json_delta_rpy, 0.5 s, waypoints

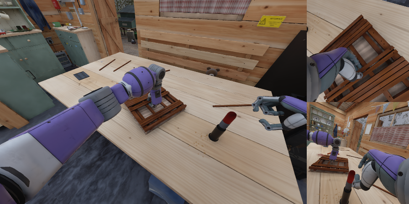R 470 -273 229, 20 52 -83, 82 37 44, 13, tips 17 27 106, 18 67 108, 6 44 74, -10 40 66. L 647 144 48, 44 44 -78, 57 53 62, 13, tips 16 -34 124, 23 -62 125, 6 -61 125, -10 -43 56. Base. Head 12 44. Camera 182 18 504, 71 16 -69, 22 -98 0

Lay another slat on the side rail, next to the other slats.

{"right": {"thumb": {"thumb_x": 0.2, "thumb_y": 0.0, "thumb_z": 0.0}, "index": {"index_x": 0.0, "index_y": -0.1, "index_z": -0.1}, "middle": {"middle_x": 0.0, "middle_y": 0.1, "middle_z": 0.1}, "ring": {"ring_x": 0.0, "ring_y": -0.1, "ring_z": -0.5}}, "left": {"position": {"x": -4.3, "y": -3.8, "z": 38.4}, "grip": 0.20, "thumb": {"thumb_x": -0.8, "thumb_y": 4.6, "thumb_z": 0.0}, "index": {"index_x": 0.4, "index_y": -3.4, "index_z": 0.0}, "middle": {"middle_x": 0.0, "middle_y": -3.4, "middle_z": 1.0}, "ring": {"ring_x": 0.1, "ring_y": 2.6, "ring_z": 9.8}}}
